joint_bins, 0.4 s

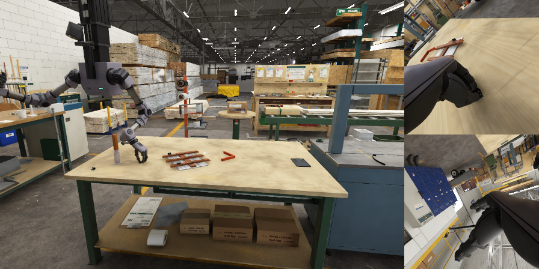R joints 27 48 84 -46 63 -6, 578 -352 1377, 84 37 40, -28 92 -27, 96, tips 15 -12 123, 26 102 126, 5 106 125, -16 106 122, -40 103 103. L joints -32 15 101 -24 -76 107, 193 459 777, 0 0 -100, 4 -100 0, 12, tips 15 -33 125, 22 -60 125, 5 -61 126, -11 -40 66, -27 -37 59. Torso joints 553. Base. Camera 1476 1405 1384, -91 -33 -26, -34 94 0

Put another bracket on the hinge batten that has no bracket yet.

128 128 128 128 128 128 255 128 128 128 128 128 128 128 128 128 128 128 128 128 128 128 128 128 129 128 127 128 21 129 124 128 128 130 128 128 131 128 128 128 128 128 128 128 128 128 128 128
